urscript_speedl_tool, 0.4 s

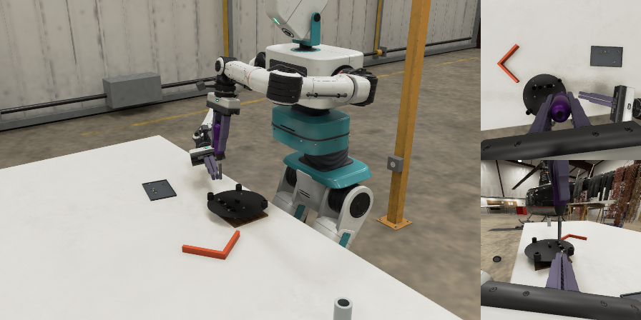R -102 673 1513, 24 19 -95, -97 13 -22, 2. L -81 533 1436, -14 99 -10, -56 0 83, 33. Base. Camera 751, -1 38 93, 100 2 0

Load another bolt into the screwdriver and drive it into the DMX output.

speedl(in_tool([0.005, -0.016, 0.007, 0.01, 0.10, -0.25]), a=5) # right
rq_move(255) # right
speedl(in_tool([-0.042, 0.131, -0.023, -0.01, 0.00, -0.01]), a=5) # left
rq_move(209) # left
set_base([0.000, 0.000, 0.000])
